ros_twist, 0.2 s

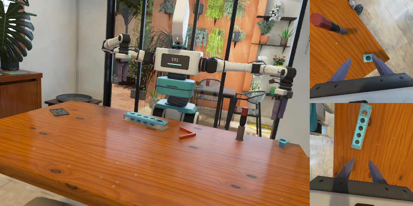R 400 -270 278, 1 1 -100, 100 0 1, 58. L 272 684 177, 0 -2 -100, -86 50 -1, 84. Base. Camera 1725 430 500, -92 -32 -23, -35 93 10

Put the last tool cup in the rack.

right_twist: {linear: {x: 0.000, y: 0.000, z: 0.000}, angular: {x: 0.00, y: 0.00, z: 0.00}}
right_gripper: {position: 0.058}
left_twist: {linear: {x: -0.021, y: 0.145, z: -0.150}, angular: {x: 0.04, y: -0.02, z: -0.13}}
left_gripper: {position: 0.084}
cmd_vel: {linear: {x: 0.000, y: 0.000}, angular: {z: 0.00}}
